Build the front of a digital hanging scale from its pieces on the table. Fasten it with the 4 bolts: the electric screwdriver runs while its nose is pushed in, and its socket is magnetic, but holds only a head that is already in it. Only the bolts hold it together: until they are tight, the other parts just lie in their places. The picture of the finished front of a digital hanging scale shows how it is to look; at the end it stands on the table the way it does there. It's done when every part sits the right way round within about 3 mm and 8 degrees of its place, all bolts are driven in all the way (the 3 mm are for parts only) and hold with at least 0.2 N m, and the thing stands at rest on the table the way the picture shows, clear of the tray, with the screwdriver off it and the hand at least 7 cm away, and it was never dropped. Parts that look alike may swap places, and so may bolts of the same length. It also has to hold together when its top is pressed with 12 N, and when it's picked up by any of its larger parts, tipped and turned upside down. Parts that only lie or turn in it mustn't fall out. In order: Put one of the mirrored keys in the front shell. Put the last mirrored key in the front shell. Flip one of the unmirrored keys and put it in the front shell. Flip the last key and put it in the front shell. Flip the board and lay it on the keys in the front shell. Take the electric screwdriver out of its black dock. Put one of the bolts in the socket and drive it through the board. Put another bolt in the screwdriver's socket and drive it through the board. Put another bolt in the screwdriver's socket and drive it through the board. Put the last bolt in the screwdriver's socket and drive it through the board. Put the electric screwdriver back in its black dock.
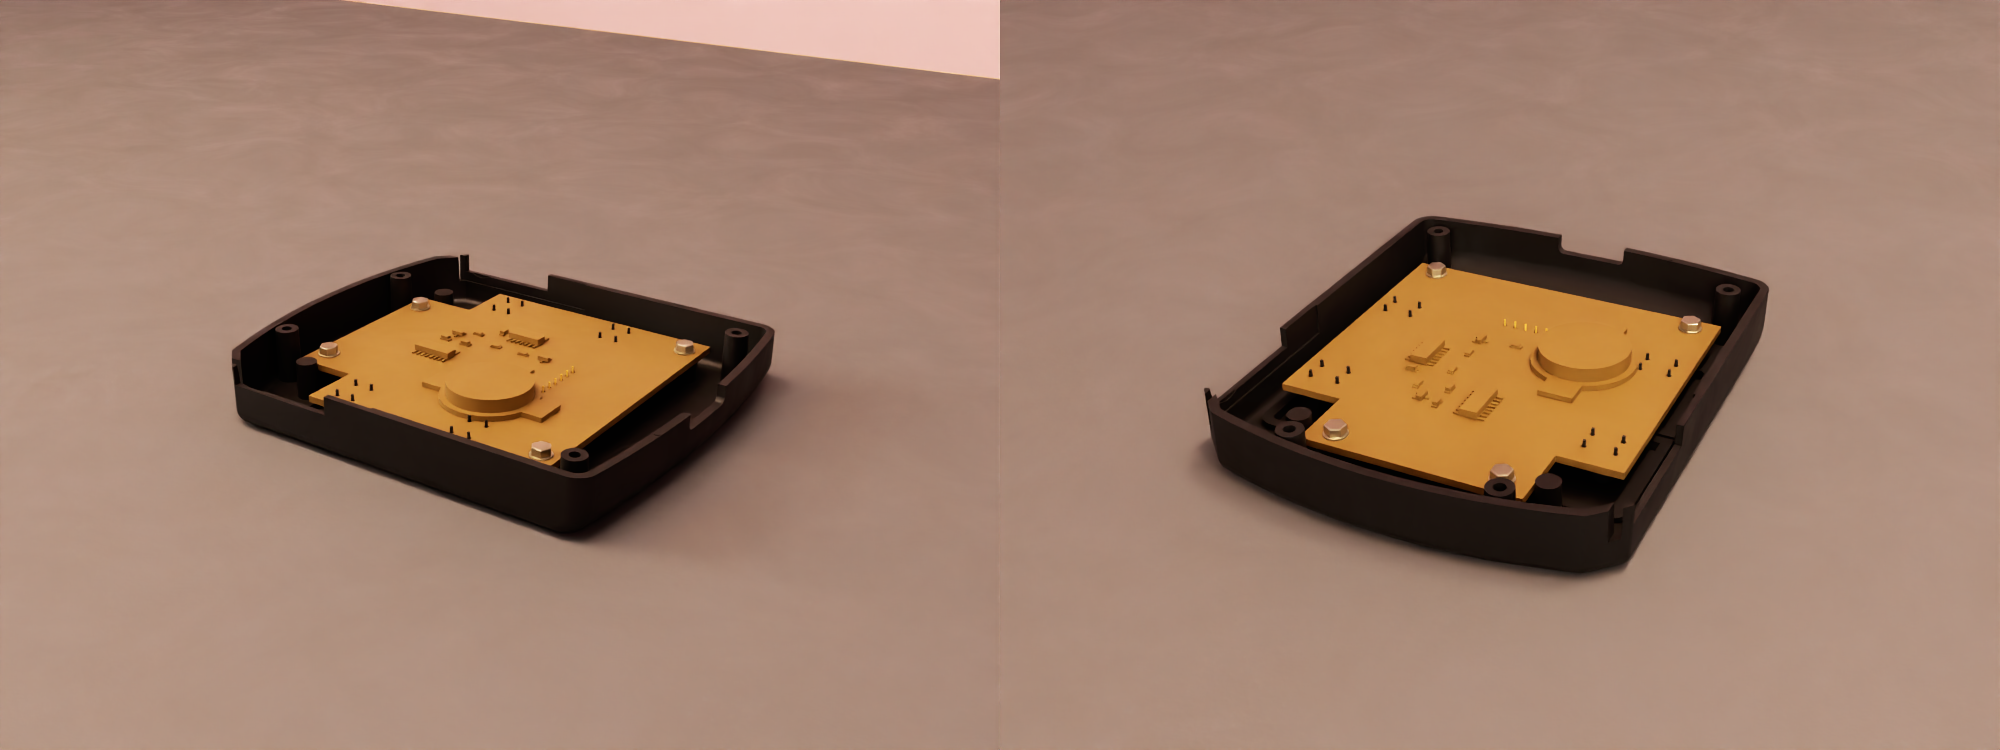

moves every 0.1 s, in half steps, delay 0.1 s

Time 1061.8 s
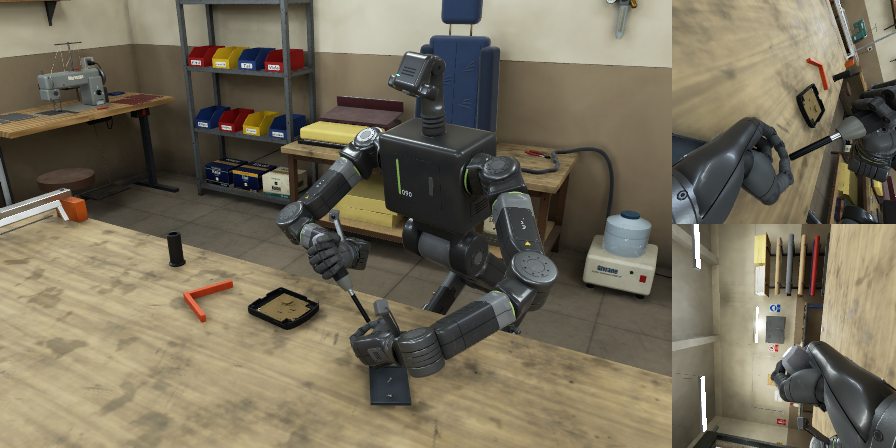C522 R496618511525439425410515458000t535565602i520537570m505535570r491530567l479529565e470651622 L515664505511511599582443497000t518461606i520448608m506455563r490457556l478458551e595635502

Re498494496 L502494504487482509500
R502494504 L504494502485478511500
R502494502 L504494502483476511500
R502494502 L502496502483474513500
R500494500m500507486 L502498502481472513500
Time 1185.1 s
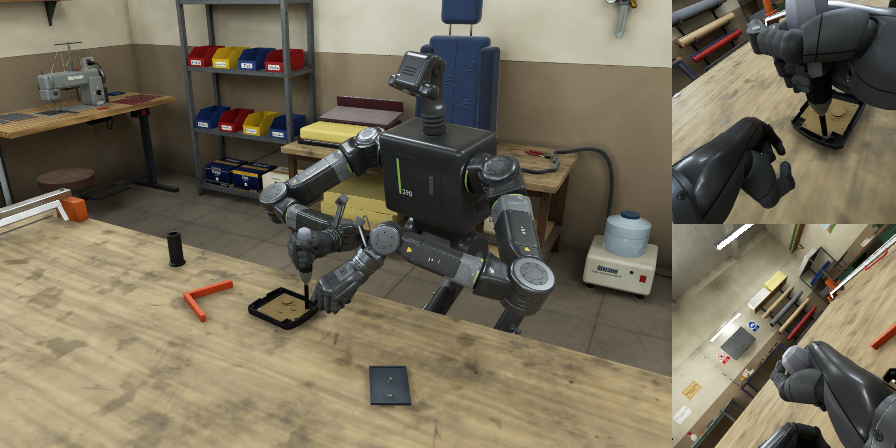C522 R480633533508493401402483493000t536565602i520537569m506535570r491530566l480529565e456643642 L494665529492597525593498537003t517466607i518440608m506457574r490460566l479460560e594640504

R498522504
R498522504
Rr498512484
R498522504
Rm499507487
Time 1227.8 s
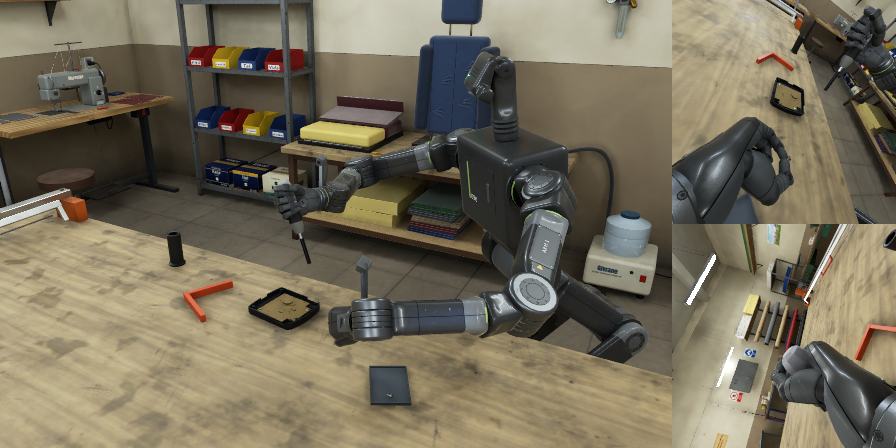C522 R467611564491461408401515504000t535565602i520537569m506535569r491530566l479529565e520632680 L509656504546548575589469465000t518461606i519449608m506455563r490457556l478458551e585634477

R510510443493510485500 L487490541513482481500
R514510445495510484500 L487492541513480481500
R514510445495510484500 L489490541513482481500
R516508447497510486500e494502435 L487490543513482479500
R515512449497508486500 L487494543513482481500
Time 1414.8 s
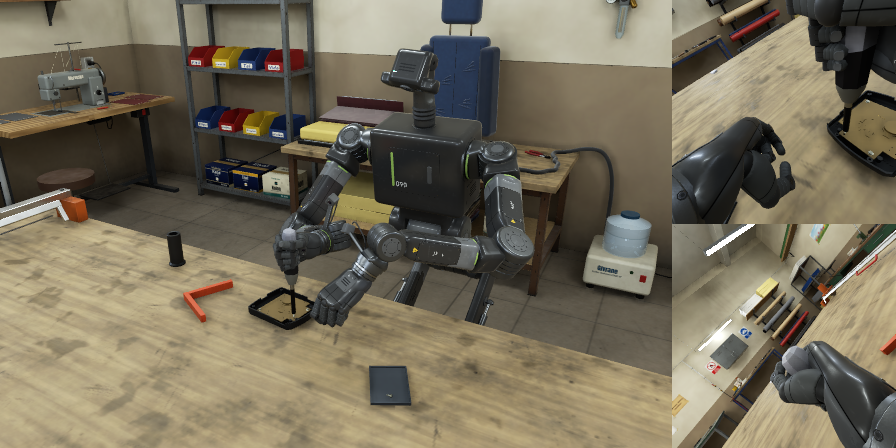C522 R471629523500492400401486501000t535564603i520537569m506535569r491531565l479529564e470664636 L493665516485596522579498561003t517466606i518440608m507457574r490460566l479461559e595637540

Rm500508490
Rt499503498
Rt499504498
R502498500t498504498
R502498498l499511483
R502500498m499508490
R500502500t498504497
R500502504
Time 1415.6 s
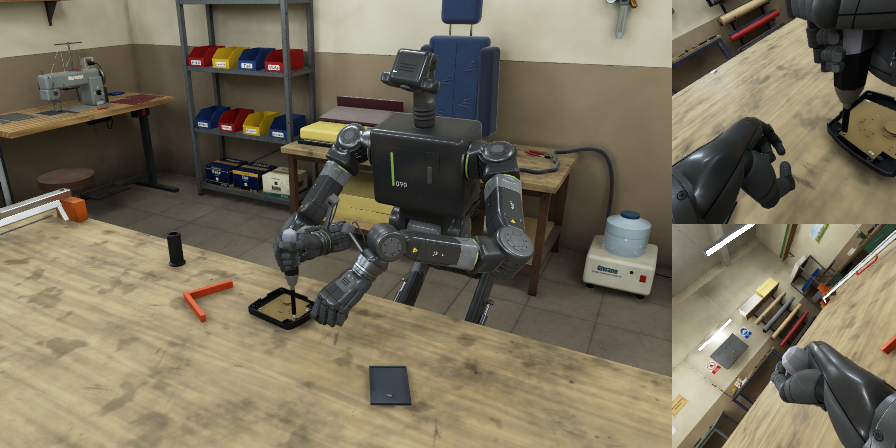C522 R471629523500492400401486501000t535564602i520537569m506535569r491531565l479529564e470664636 L493665516485596522579498561003t517466606i518440608m507457574r490460566l479461559e595637540

R500502504t499504498
R500502504t500502499
R500504502t500501500
R500496502
Rt499502499
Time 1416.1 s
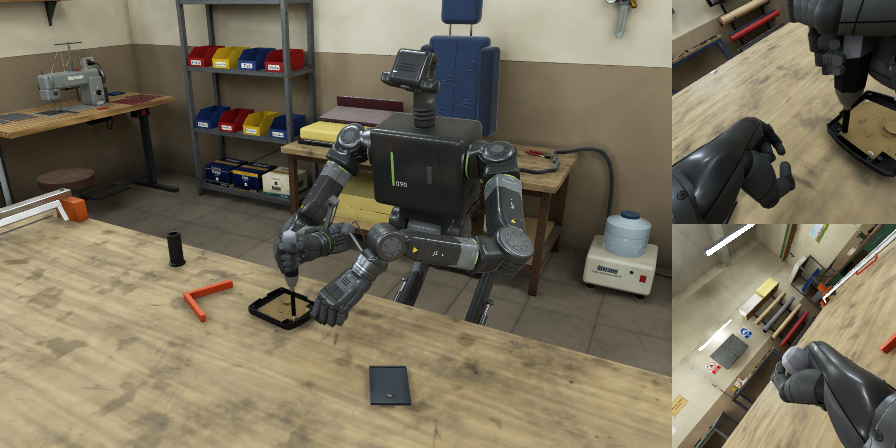C522 R471630523500492400401486501000t535564603i520537569m505535569r491531565l479529564e470665636 L493665516485596522579498561003t517466606i518440608m507457574r490460566l479461559e595637540

hold
Rt499503498
Rm500508490
hold
Rt498504498i502509487
hold
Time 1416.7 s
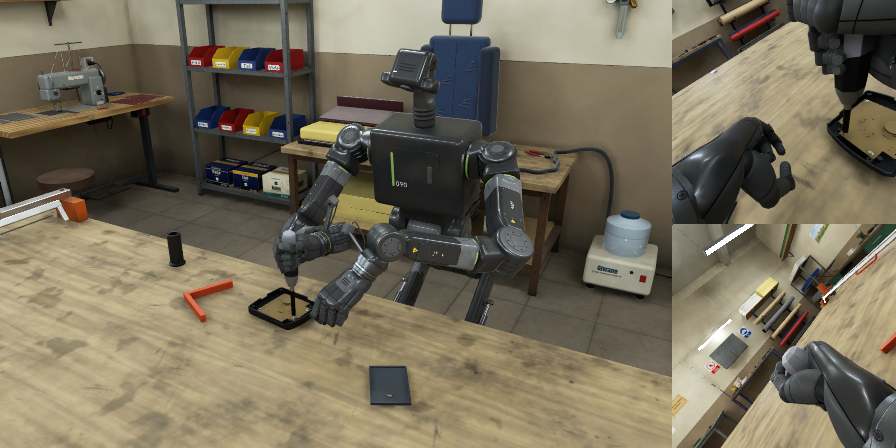C522 R471630523500492400401486501000t535564603i520537569m505535569r491531565l479529564e470665636 L493665516485596522579498561003t517466606i518440608m507457574r490460566l479461559e595637540

hold
Rt499502499
hold
R500498500
R500500500
R500502500t499502499
R500496502
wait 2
R502496502
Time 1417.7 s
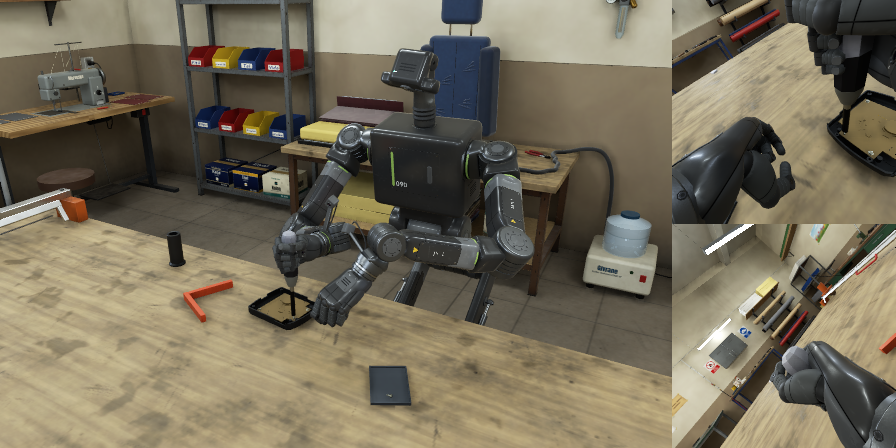C522 R471631523500493400401486501000t535563603i520537569m505535569r491531565l479529564e471665636 L493665516485596522579498561003t517466606i518440608m507457574r490460566l479461559e595637540

hold
hold
hold
Ri501509488
hold
Rm501508490
hold
hold
hold
hold
Rm500508489
hold
Rm499508490
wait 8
Rt499503498
hold
Rt499504498
Rt499504498
Rt499502499
hold
Ri501509487
hold
hold
Rm500508490
Rt499503498
hold
hold
R504498500t499504498
hold
R504498502t498504497
Rl499512484
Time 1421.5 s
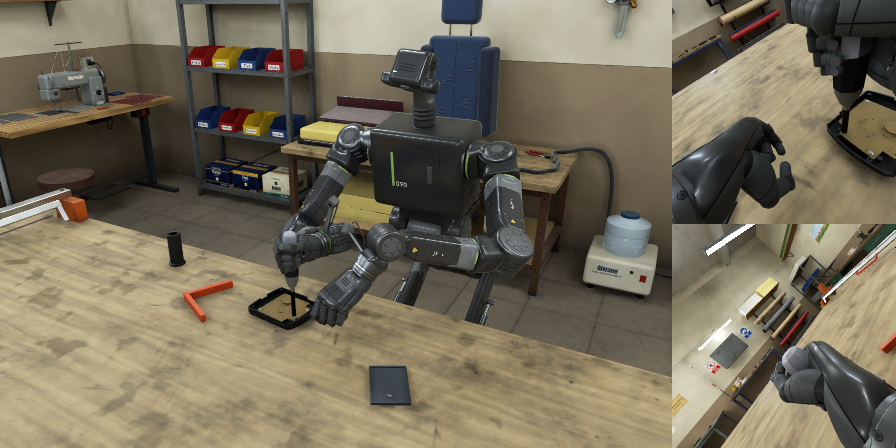C522 R472631523500493400401486501000t535564603i520537569m505535569r491531565l479529564e471665636 L493665516485596522579498561003t517466606i518440608m507457574r490460566l479461559e595637540

R498496504t498504497
hold
R496496502t499504498
R500496500t499502499
Rt500501500
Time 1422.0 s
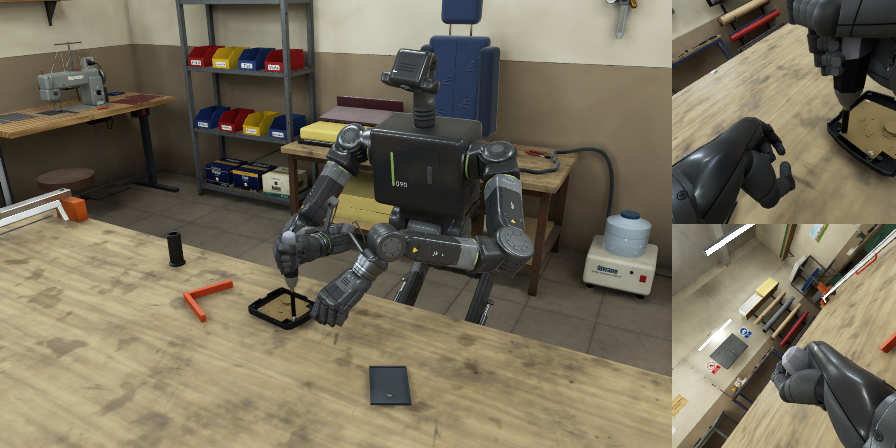C522 R471631523500492400401486501000t535565602i520537569m505535569r491531565l479530564e471665636 L493665516485596522579498561003t517466606i518440608m507457574r490460566l479461559e595637540

R504496500
R504496500
R506496500
R506496502l498511484
R504496504t499503498
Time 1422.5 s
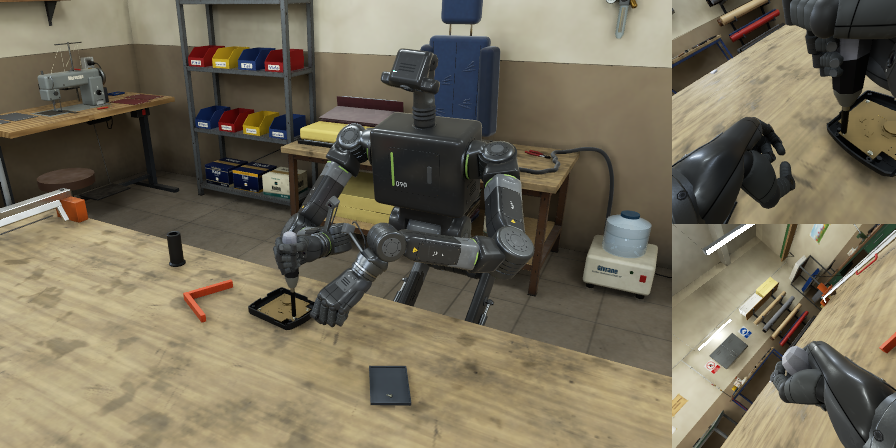C522 R472631522500493400401486501000t535564603i520537569m505535569r491531565l479530564e471665636 L493665516485596522579498561003t517466606i518440608m507457574r490460566l479461559e595637540

hold
R500498504t498504498
R496496504
hold
R498496502
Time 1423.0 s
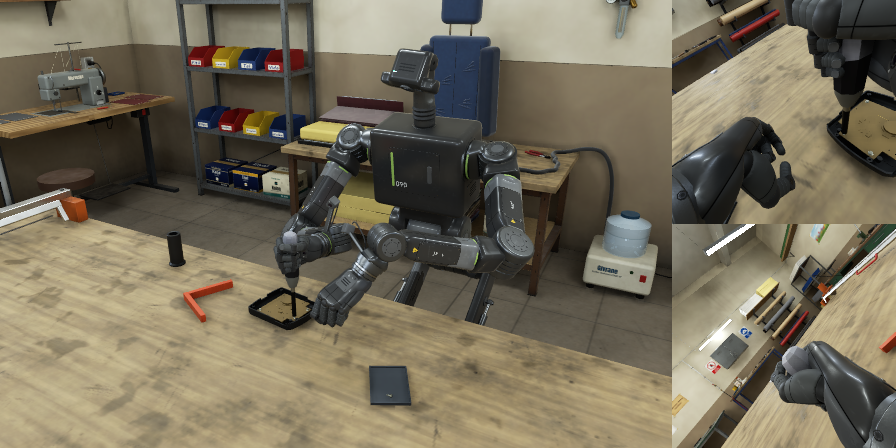C522 R471631523500492400401486501000t535564603i520537569m505535569r491531565l479529564e471665636 L493665516485596522579498561003t517466606i518440608m507457574r490460566l479461559e595637540

R502498500t499504497
Rt498505497i502509488
R502500500l499511483
R500502502t499503498
R500502502t500502499
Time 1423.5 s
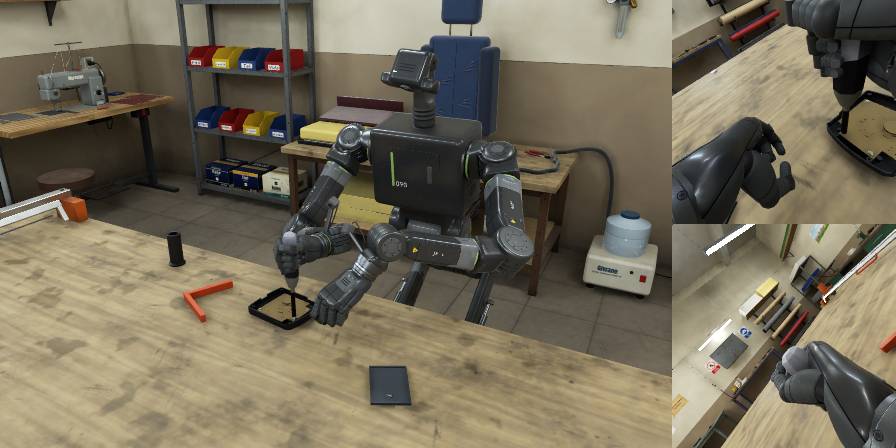C522 R471631522500492400401486501000t535564602i520537569m505535569r491531565l479529564e471665636 L493665516485596522579498561003t517466606i518440608m507457574r490460566l479461559e595637540

R500502502t500501499
hold
Rm500509491
hold
hold
Ri501509487
Rm500508490
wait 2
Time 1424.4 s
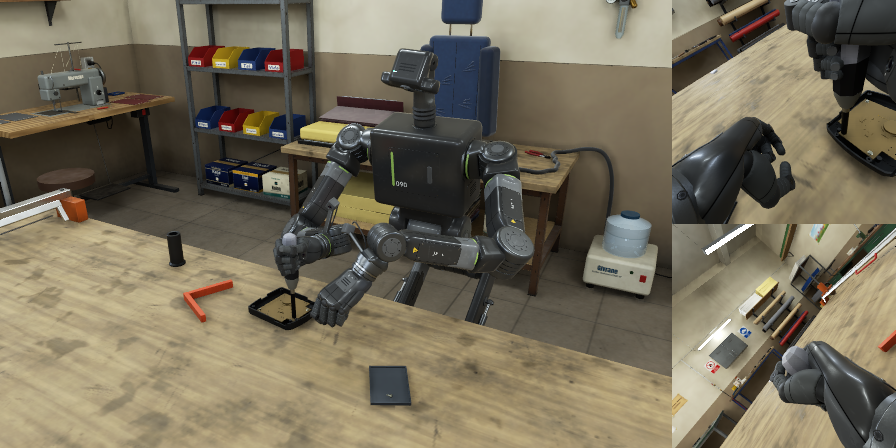C522 R471632522500493400401486501000t535564603i520537569m506535569r491531565l479529564e471665636 L493665516485596522579498561003t517466606i518440608m507457574r490460566l479461559e595637540

hold
Rt498503499
hold
hold
Rt499502499
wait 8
R502500504
R502504504
R502510504e512512507
R502514504
R502516504e522520507
R500518502t499503498
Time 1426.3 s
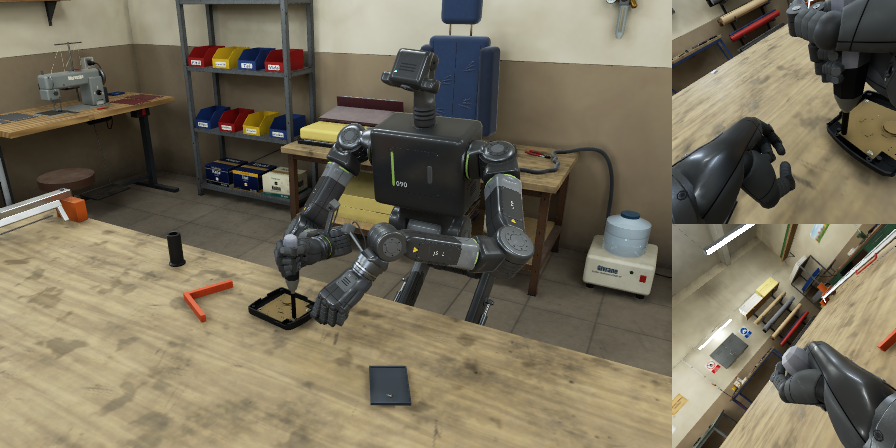C522 R472633523500492400401485501000t535563603i520537569m506535569r491531565l479529564e473667637 L493665516485596522579498561003t517466606i518440608m507457574r490460566l479461559e595637540

R498524502
R496526502
R496526502t499504498m499508489
R496526502i501509488l499511483
R496526502
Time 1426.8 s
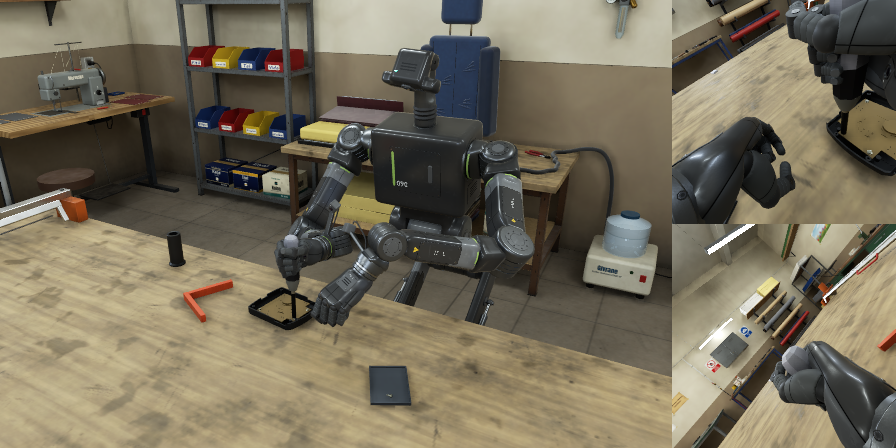C522 R472633522500493400401485501000t535564603i520537569m506535569r491531565l480530564e475668637 L493665516485596522579498561003t517466606i518440608m507457574r490460566l479461559e595637540

Rt498504497
R498526504
Rt498505497r498512488
R498526504
R496526504
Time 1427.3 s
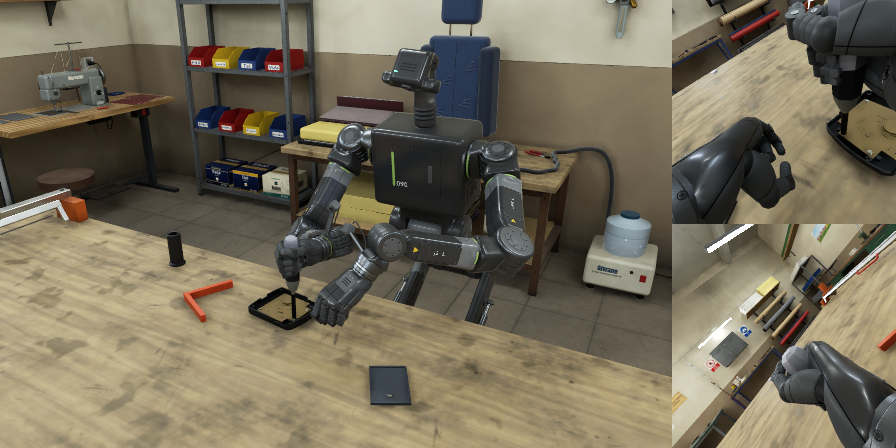C522 R472633522500494400401485501000t535565602i520537569m505535569r491531565l480530564e475668637 L493665516485596522579498561003t517466606i518440608m507457574r490460566l479461559e595637540

Rr498512487
R496528504l498511483
Rt498505497
hold
R496528506m500508490
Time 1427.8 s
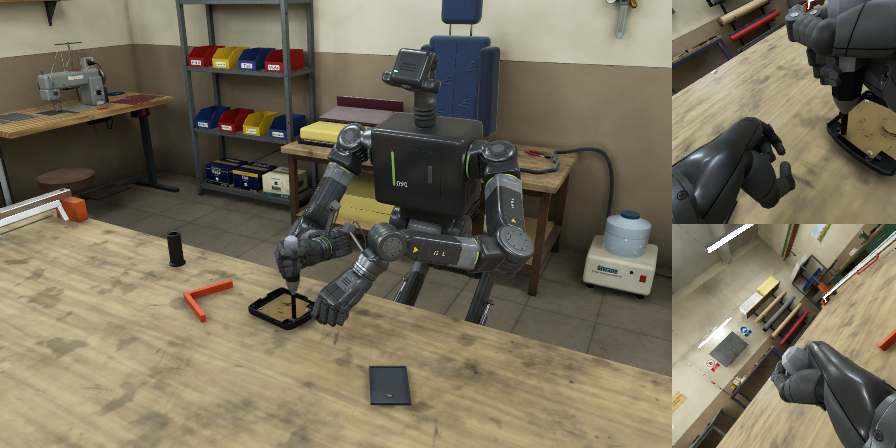C522 R472634522500494400401485500000t535565602i520537569m505535569r491531565l480530564e475668637 L493665516485596522579499561003t517466606i518440608m507457574r490460566l479461559e595637540

hold
hold
R494528506t498506497m499508490
hold
hold
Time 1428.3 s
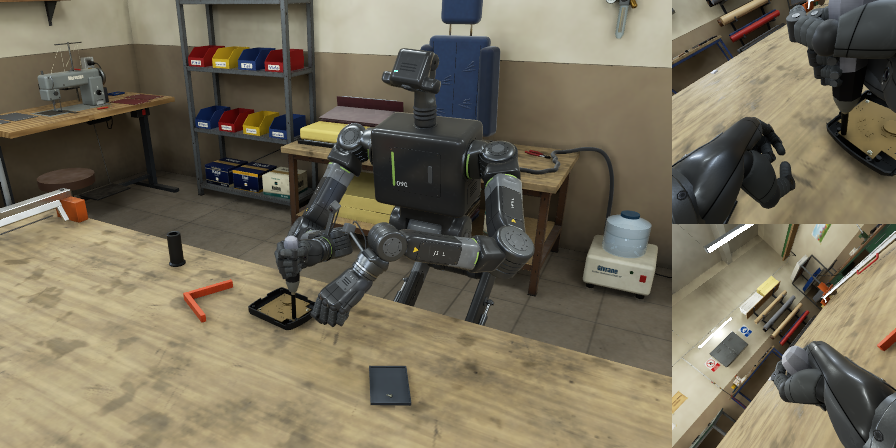C522 R472634522501494400401485500000t535565602i520537569m506535569r491531565l480530564e475668637 L493665516485596522579499561003t517466606i518440608m507457574r490460566l479461559e595637540

hold
Rt498506496
hold
hold
hold
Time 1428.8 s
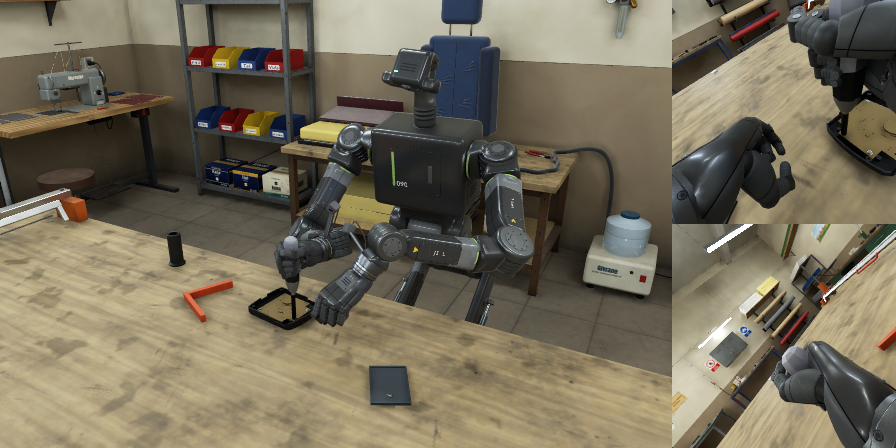C522 R472634522500494400401485501000t535565602i520537569m505535569r491531565l480530564e475668637 L493665516485596522579498561003t517466606i518440608m507457574r490460566l479461559e595637540

Rt498504497r498512487
Rt499502498
hold
Rt499503498
hold
Rt498504498i500509487
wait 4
Ri501509487
Rt499505498
hold
Rt499505497l498511482
hold
Rt498505496
Rr498511486
hold
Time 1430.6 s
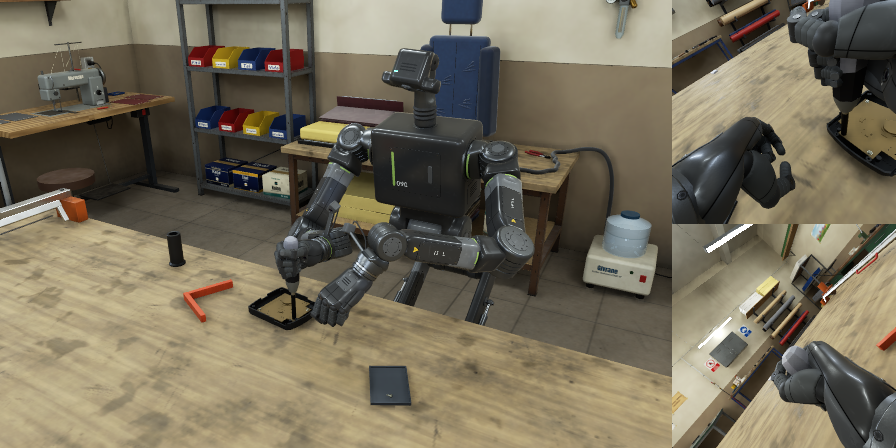C522 R472634522500494400401485501000t535565602i520537569m505535569r491531565l479530564e475668637 L493665516485596522579499561003t517466606i518440608m507457574r490460566l479461559e595637540

Rt498505497
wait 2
Ri502509487
hold
R496524506
R496518506t499502499
R496508506t500501499m500509491
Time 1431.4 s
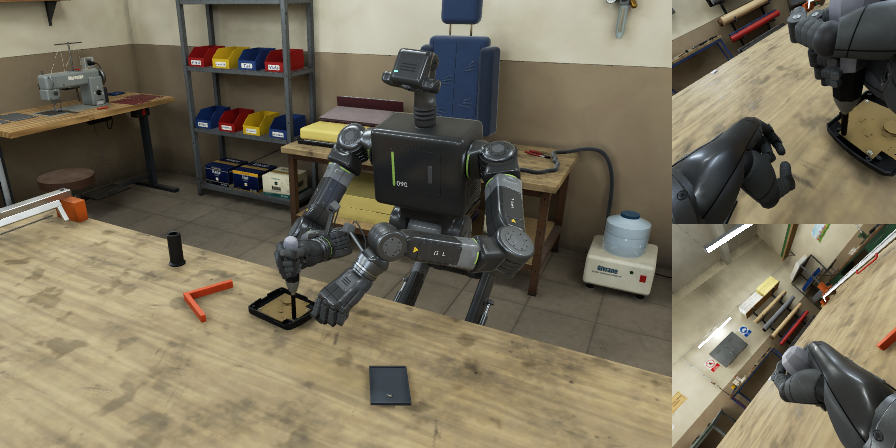C522 R472634522500494400401485501000t535565602i520537569m505535569r491531565l479529564e475668637 L493665516485596522579499561003t517466606i518440608m507457574r490460566l479461559e595637540

R496498506t500501500
R489490507496500496500r499512487
R477486508495500488500t499502499
R461490511496500478500i501509487e490494505
R449494511494500468500
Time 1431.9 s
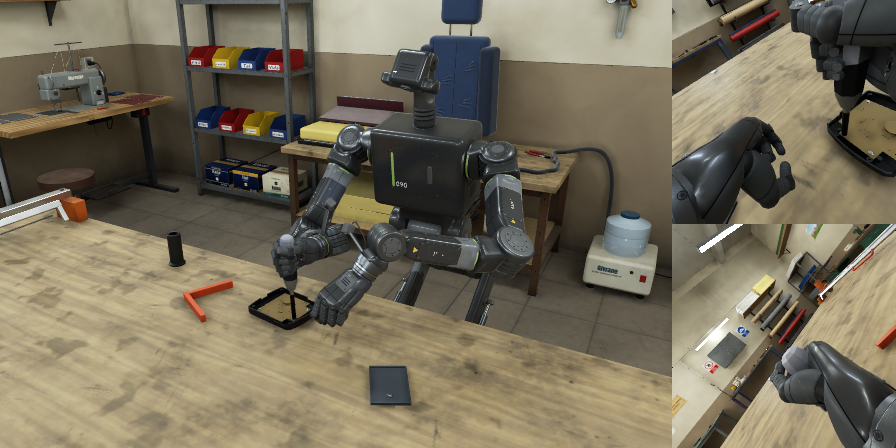C522 R469633523500492400400491501000t535563603i520537569m506535569r491531565l479529563e475668637 L493665516485596522579498561003t517466606i518440608m507457574r490460566l479461559e595637539

R441498512495500462500m500508490
R441504510495500460500e506508506
R449506509494500464500
R464502506496500474500
R480486503497500484500t498503498l499511483
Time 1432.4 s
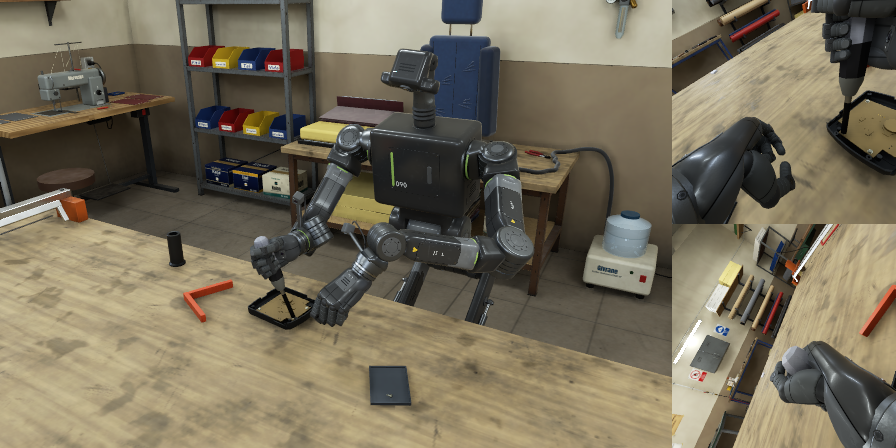C522 R456634525496487401402521501000t535564603i520537569m506535569r491531565l479529563e474669639 L493665516485596522579498561003t517466606i518440608m507457574r490460566l479461559e595637539

R492468501
R498458502t499502499
R500458502i501509488
R500464504
hold
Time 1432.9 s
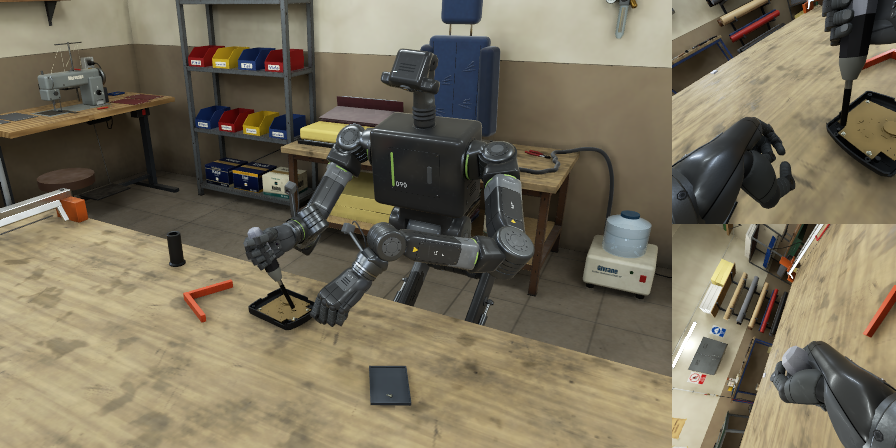C522 R454626525496486401403525500000t535564603i520537569m506535569r491531565l479529563e473667637 L493665516485596522579498561003t517466606i518440608m507457574r490460566l479461559e595637539

Rr498512487
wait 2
Rt499503498
hold
R502496502t499504498
Rm499508490
R502496502502500500500t498504498
hold
Rr499512487
Rt499502499
hold
Rt500501499
Rm500508490
Rt499502499
Rt499503498
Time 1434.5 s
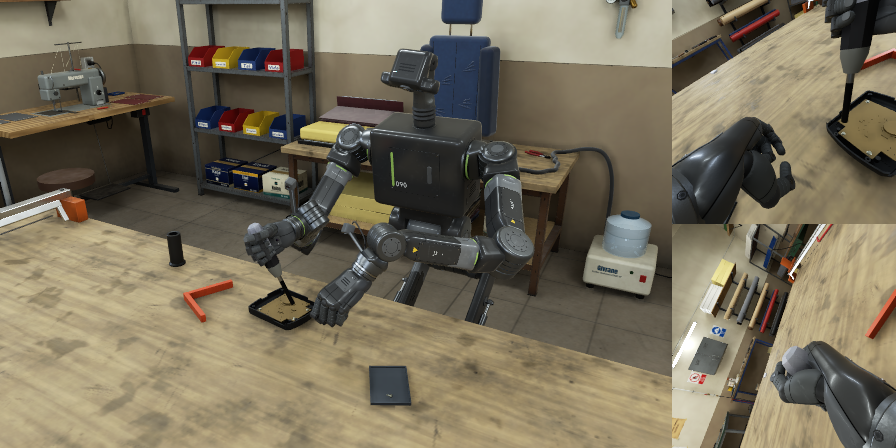C522 R454625525496487401403525501000t535564602i520537569m505535569r491531565l479529563e473666636 L493665516485596522579498561003t517466606i518440608m507457574r490460566l479461559e595637539

hold
hold
Rt499504498
hold
hold
Rt498504498
Rm500508490r499512488
hold
Rt499502499
hold
Rt500501499
hold
hold
Rt499503499
hold
Rt499503498
Rt498504498
Rt498504497l498511484
Rr498512487
Rt499502498
hold
Rl499511483
Rt499503499
Rr499512487
Rm501508490
hold
Rt499504498
hold
Rm500508490
Rt499505497
hold
hold
Rt498505497m499508490
hold
Ri502509488
Rt499502498
Rt500501499
hold
hold
hold
hold
hold
hold
Ri501509487m500508490
hold
hold
hold
Rt499502499l499511483
Rt498503499
hold
hold
Rt499502499
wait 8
Rr499512486
hold
hold
hold
hold
hold
Rr498512487
hold
Ri501509488
hold
hold
hold
Rt499503498
Rm501508490
hold
Rt499504497r499512487
hold
Rt499504497m500508490
hold
Rt499504498
hold
hold
Rt498505497m499508490
hold
hold
R500494502t499502499 L504496500
R500490502502496500500t500501499 L512492497498500500500
R502482506502490502500 L523488490498498500500
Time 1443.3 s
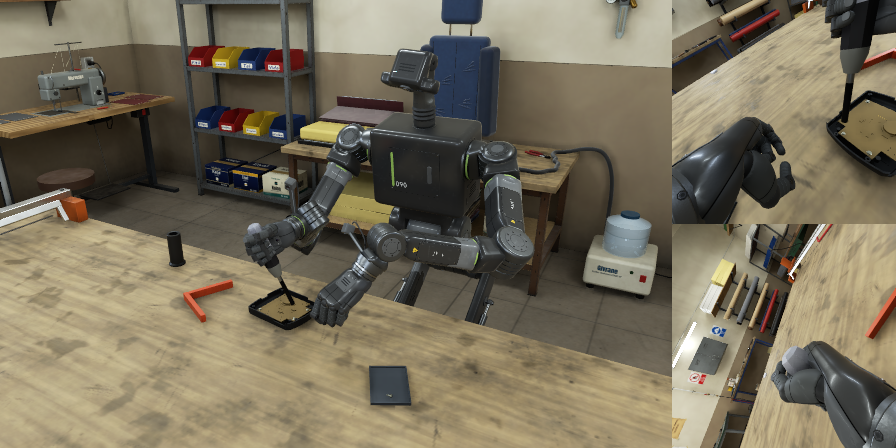C522 R454625525496487401403525501000t535565602i520537569m505535569r491531565l479530564e473666636 L493665516485596522579498561003t517466606i518440608m507457574r490460566l479461559e595637539

R503474512504482504500 L537484480496498498500
R505470520504476506500 L554482472494496498500
R508466529503470510500t499503499e439474544 L573480463492496497500
R512466537503466510500 L585484458490494495500
R511468543503462512500 L591486454490494495500
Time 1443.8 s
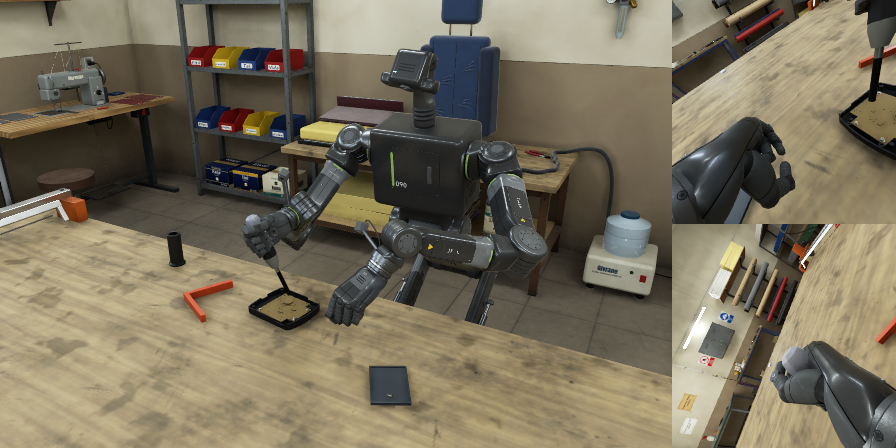C522 R455621527509488401403522489000t535564602i520537569m505535569r491531565l479530564e465663641 L501662511486597519578500562003t517466606i518440608m507457574r490460566l479461559e603636538

R511474547503462512500m500508490 L591488452490494495500
R509480549503462512500t498504498 L594494448492494493500
R513484549503462510500e433444578 L590500448492496493500
R513484549501462512500 L590504448492496493500e560486504
R515484549499462512500t499502499 L590504450492494493500
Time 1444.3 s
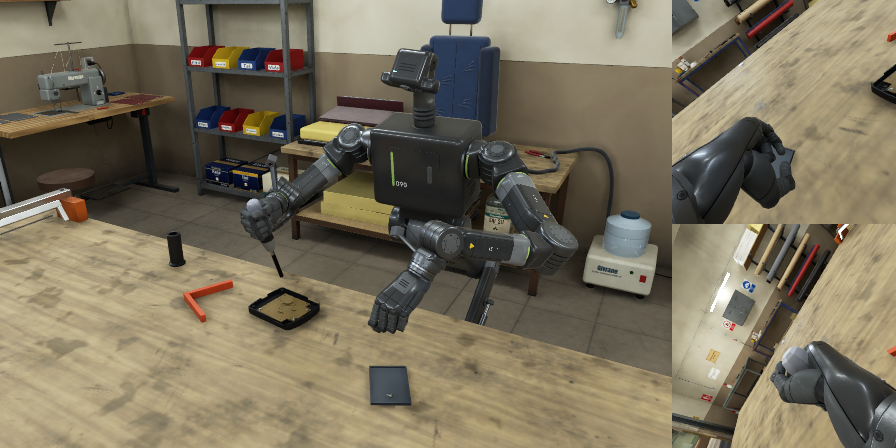C522 R459615539541492409410513458000t535564603i520537569m505535569r491531565l479530564e449654658 L525660498490599510575501566003t517466606i518440608m507457574r490460566l479461559e620634538

R515486547499460512500 L591504452492494493500
R517490547499460512500e449402571 L589506452492494493500
R519492549499462512500t500502499 L587512452492494493500
R519494547497466510500i502509487e460378557 L577516457494494494500
R514496535499476508500 L552512471496496496500
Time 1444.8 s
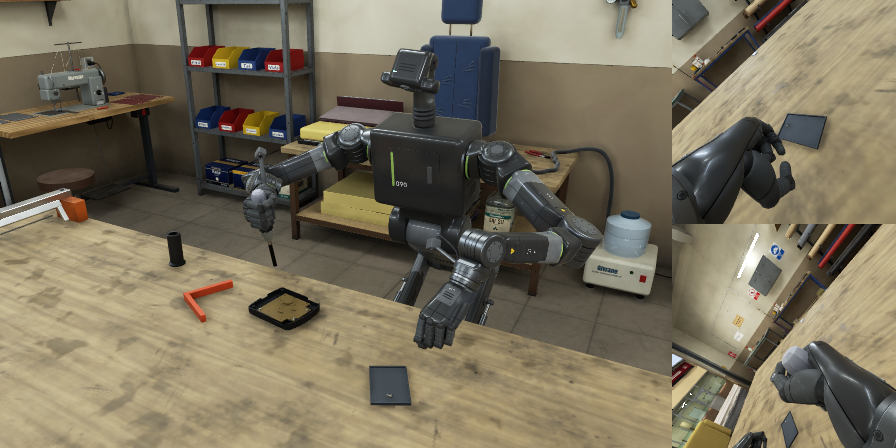C522 R464613550568496427427504432000t535564603i520537569m505535569r491531565l479530563e438635675 L546662485495600503572502570003t517466606i518440608m507457574r490460566l479461559e634631540

R503498522500486506500 L531508484496498496500
R505498512500490504500l498511483 L519506491
R509496509500490504500 L518506493
R509496513500492504500e494404498 L517504493498498498500
R501494516500492504500i501509488 L517506493e506496502
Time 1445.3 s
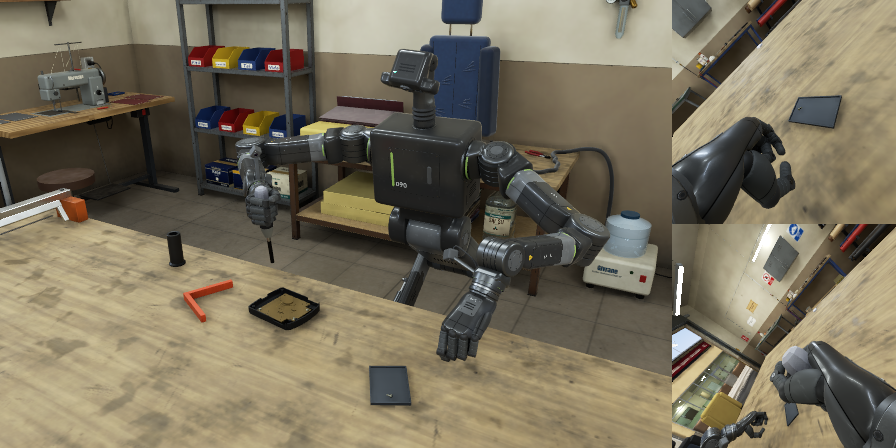C522 R466613556578498437437501422000t536564603i520537569m505535569r491531565l479529563e433613681 L555665480497600501570501571003t517466606i518440608m507457574r490460566l479461559e638631542

R499496518500492504500l499511483 L515510493
R503494514500492504500m501508491 L512508495
hold
hold
R504498500r498512488
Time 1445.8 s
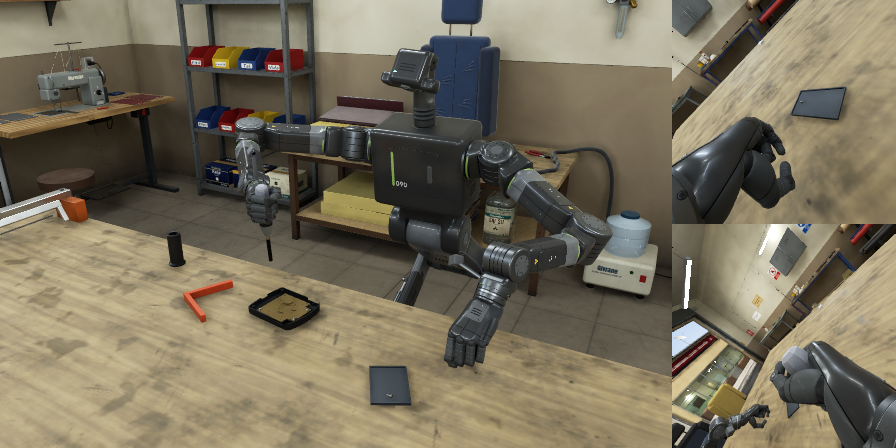C522 R466613559581498442442499419000t536564603i520537569m506535569r491531565l479529563e433601682 L558668479498600500570501571003t517466606i518440608m507457574r490460566l479461559e639631542

R504498502502500504500m500508491
hold
hold
hold
Rm499508491
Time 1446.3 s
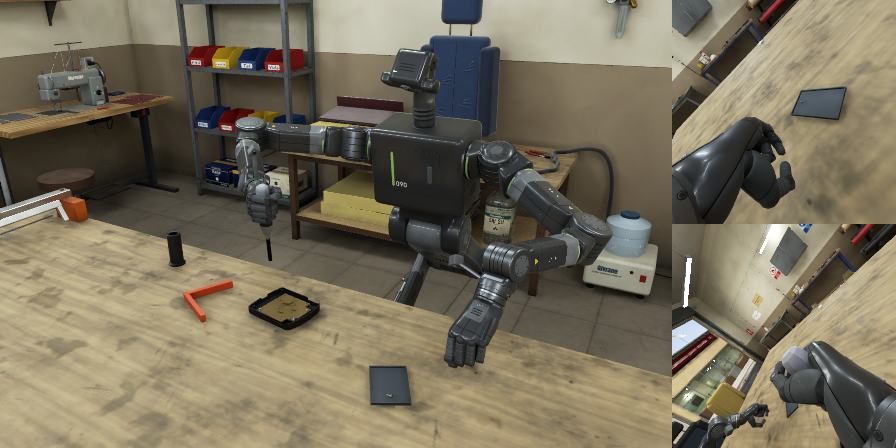C522 R466613559581500442442499419000t536564603i520537569m505535569r491531565l479529563e433600682 L558668479498600500570501571003t517466606i518440608m507457574r490460566l479461559e639631542

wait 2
Rr499512488
B501503496
B506512483
B514525465
L502502496500500500500 B521538448
B525545439
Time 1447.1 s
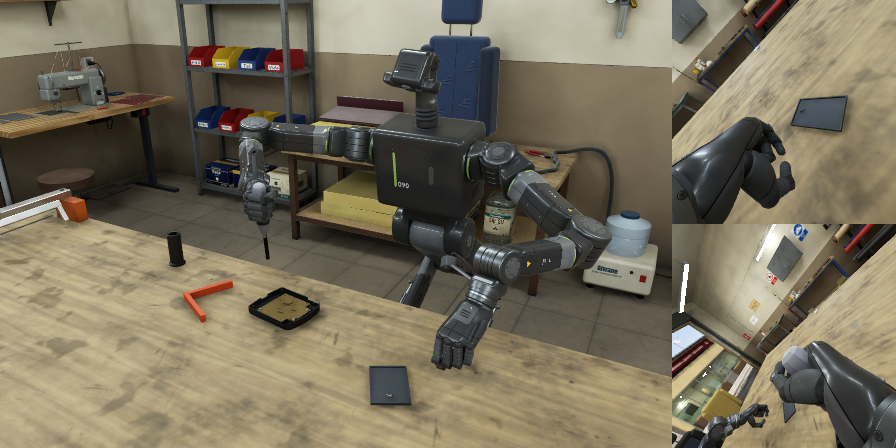C522 R463613560577499437437498423000t536564603i520537569m505535569r491531565l479529563e437600683 L549667474498600500574501567003t517466606i518440608m507457574r490460566l479461559e636631535

B525545438
B522539446
Rm500509491 B516528459
B507514480
hold
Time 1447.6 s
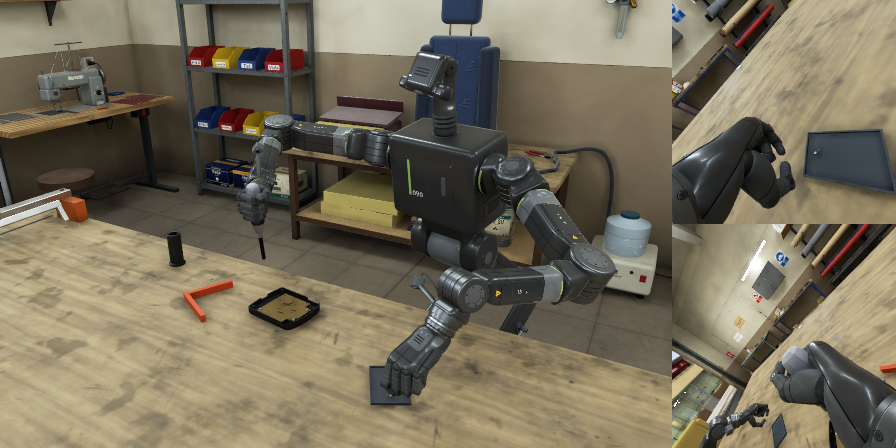C522 R458613559565500424424499435000t536564603i520537569m505535569r491531565l479529563e455600688 L528669459499600501585501553003t517466606i518440608m507457574r490460566l479461559e621631503

Rl499511484
hold
hold
hold
hold
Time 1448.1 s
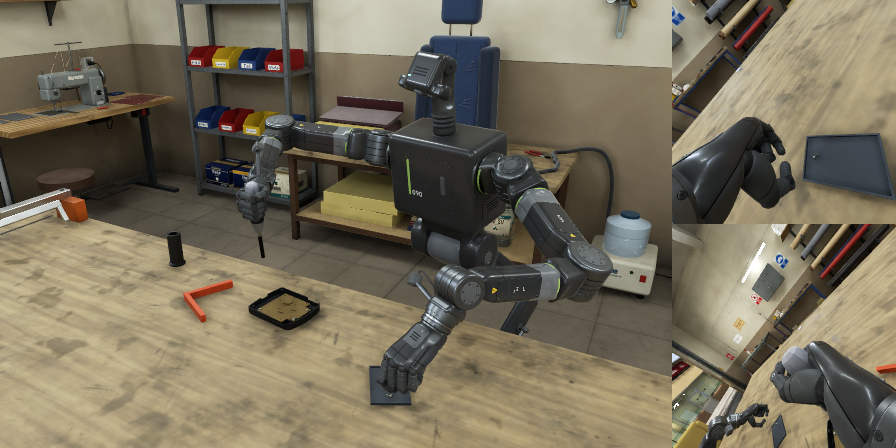C522 R457613561564500423423499436000t536564603i520537569m505536569r491531565l479530563e456600688 L526668460499600500585501552003t517466606i518440608m507457574r490460566l479461559e621631502

hold
hold
hold
Rm501508491
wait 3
Rm500508491r498512488
hold
L500502500
L500508500
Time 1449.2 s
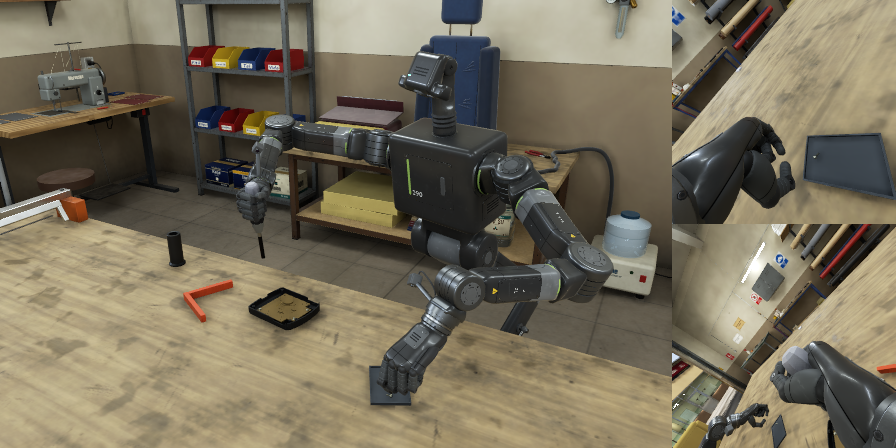C522 R457613560564500423423499436000t536564603i520537569m506536569r491531565l479530563e456600688 L526668460499600500585501552003t517466606i518440608m507457574r490460566l479461559e621631502

L500514502
Rm499508491 L500516502
L500518502
L500518502
L500512502
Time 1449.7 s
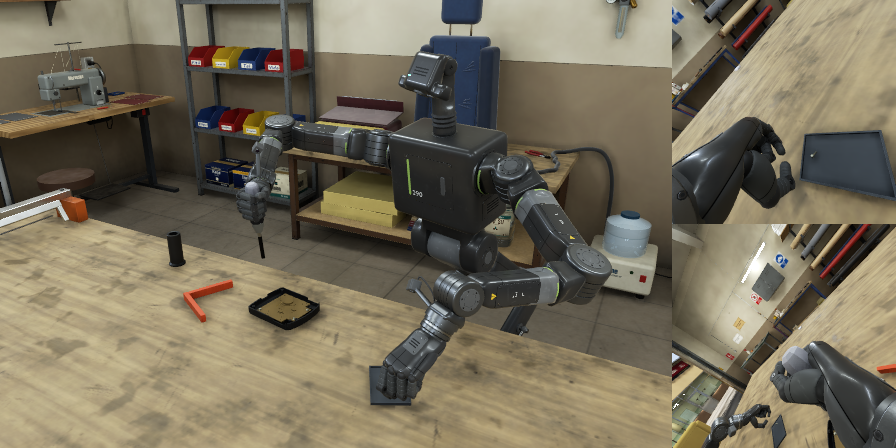C522 R457613560564500423423499436000t536564603i520537569m505536569r491531565l479530563e456600688 L526671460499600500585501552003t517466606i518440608m507457574r490460566l479461559e620632502

hold
Rm500508490
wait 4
Rr499512488
hold
hold
hold
Ri501510489
hold
hold
Rt499502498
Rt498502498
hold
Rt498503498
Ri501509488
hold
Rt500501500l498511485
hold
Rm501508491
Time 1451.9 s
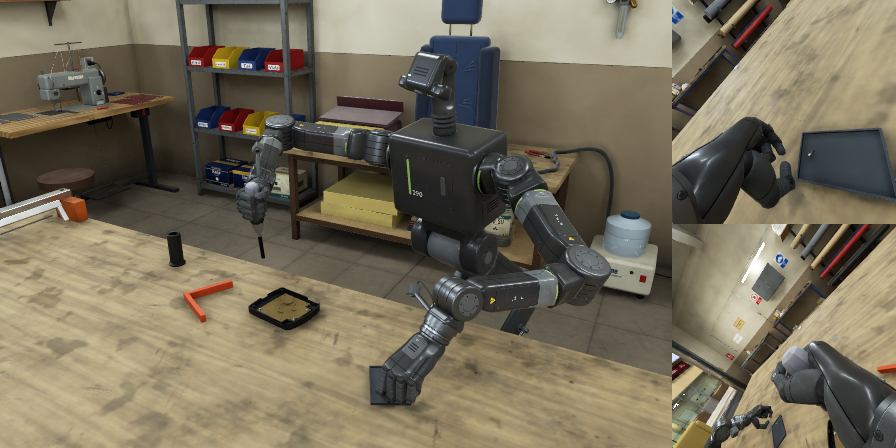C522 R457613560564500423423499436000t535564602i520537569m505536569r491531565l479530563e456600688 L526673460499600500585501552003t517466606i518440608m507457574r490460566l479461559e620633502

hold
Rt499502499l499511484
hold
Rt499503498
hold
Rm500508490
hold
Rt498503498
hold
Rt498504498m499508491
Rt499503499
Rt500501499
Rt500501499
Rm500508490
Ri502509488 L500498504
Rt499502499 L497500510
Rl499511483 L495504518
L490508525
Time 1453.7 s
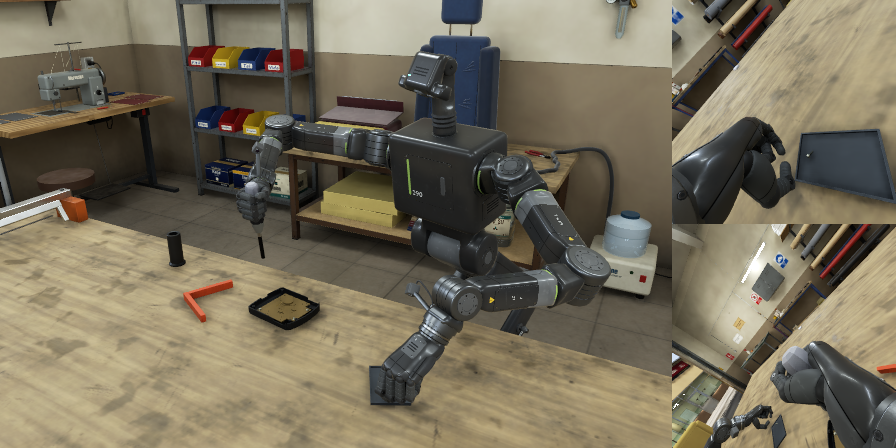C522 R457613560564500423423499436000t535564602i520537569m505536569r491531565l479530563e456600688 L525673461499600500585501552003t517466606i518440608m507457574r490460566l479461559e620633502

L486510531
L484512535
Rt499501499 L486512531498498500500
L490512523
L495510516
